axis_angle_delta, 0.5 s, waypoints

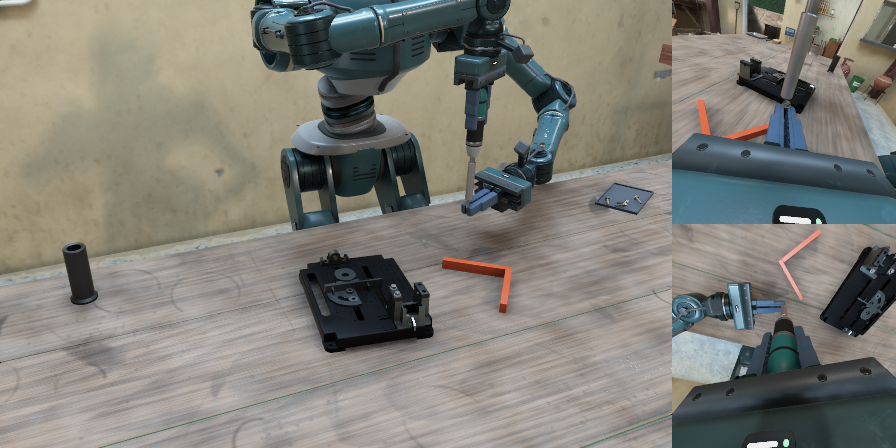R 414 35 289, 1 1 -100, 50 -87 0, 30. L 409 44 107, 26 -95 -17, -97 -26 0, 4. Base. Camera 1364 -634 655, -82 34 -45, 38 92 0

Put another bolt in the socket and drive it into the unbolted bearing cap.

right position: -0.3 -0.1 -1.8; rotation: -0.43 0.80 -0.42 0.1; gripper: 0.0
left position: 0.0 0.0 -0.1; gripper: 0.0
base: 0.0 0.0 0.0
